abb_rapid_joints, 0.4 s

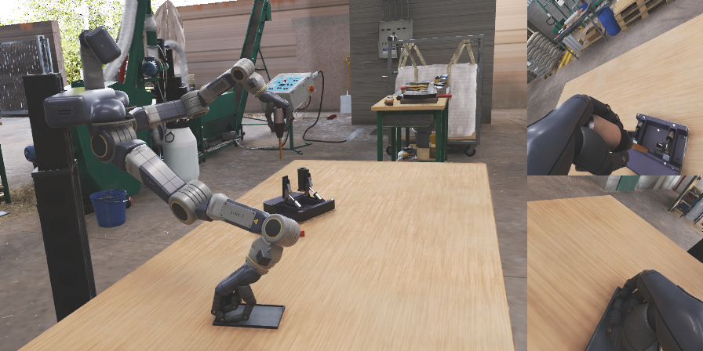R joints 46 64 22 20 -48 -108 147, 318 -652 -3, -6 -18 -98, -94 34 0, 0, tips 18 40 105, 19 53 107, 7 45 63, -10 42 56, -22 42 51. L joints 15 100 -68 65 65 -85 37, 631 43 325, 1 1 -100, -98 17 -1, 27, tips 14 -24 125, 23 -66 125, 6 -65 125, -10 -43 56, -21 -42 51. Torso joints 507. Base. Camera 183 -1668 580, 21 95 -23, 97 -23 -6
T_ROB_R: MoveAbsJ [46.3,64.1,21.7,19.8,-48.4,-108.0,147.2], vmax, fine, tool0;
T_ROB_R: g_MoveTo 0.0;
T_ROB_R: Set_thumb [18.2,40.5,105.0];
T_ROB_R: Set_index [19.4,53.4,106.6];
T_ROB_R: Set_middle [6.8,44.7,62.6];
T_ROB_R: Set_ring [-10.0,42.0,56.3];
T_ROB_R: Set_little [-21.9,41.8,51.1];
T_ROB_L: MoveAbsJ [15.0,99.6,-67.7,64.9,65.2,-84.8,37.5], vmax, fine, tool0;
T_ROB_L: g_MoveTo 27.1;
T_ROB_L: Set_thumb [14.0,-23.5,124.5];
T_ROB_L: Set_index [23.4,-65.8,125.5];
T_ROB_L: Set_middle [6.4,-65.4,125.2];
T_ROB_L: Set_ring [-10.3,-43.0,56.2];
T_ROB_L: Set_little [-21.5,-41.7,51.2];
Set_torso [506.6];
Set_base [0.0,0.0,0.0];

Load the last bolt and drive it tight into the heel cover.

T_ROB_R: MoveAbsJ [46.1,63.9,21.7,20.8,-48.4,-108.5,146.7], vmax, fine, tool0;
T_ROB_R: Set_thumb [18.1,41.5,105.0];
T_ROB_R: Set_index [19.1,52.4,106.7];
T_ROB_R: Set_middle [6.8,44.7,65.1];
T_ROB_R: Set_ring [-10.2,43.1,57.1];
T_ROB_R: Set_little [-20.9,41.3,52.4];
T_ROB_L: MoveAbsJ [15.0,99.7,-67.6,64.9,65.3,-84.9,37.3], vmax, fine, tool0;
T_ROB_L: g_MoveTo 12.4;
T_ROB_L: Set_thumb [16.5,-45.6,118.5];
T_ROB_L: Set_index [21.8,-54.8,122.4];
T_ROB_L: Set_middle [6.2,-57.3,122.3];
T_ROB_L: Set_ring [-10.4,-43.3,56.0];
T_ROB_L: Set_little [-20.9,-40.8,51.4];
Set_base [-0.1,-0.1,0.0];
